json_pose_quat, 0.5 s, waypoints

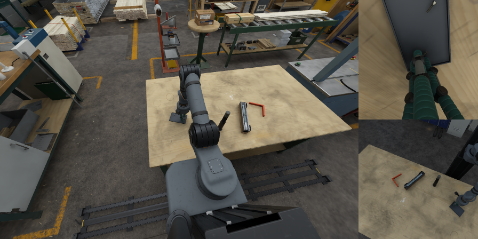R 584 18 21, 0 0 -100, 99 12 0, 9. Base. Camera 11 156 886, 55 -10 -83, -18 -98 0
{"arm": {"position": [0.584, 0.018, 0.021], "rotation": [0.002, -0.665, -0.747, 0.001], "gripper": 0.009}, "base": [0.000, 0.000, 0.000]}

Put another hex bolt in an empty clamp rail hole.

{"arm": {"position": [0.584, 0.017, 0.085], "gripper": 0.008}}
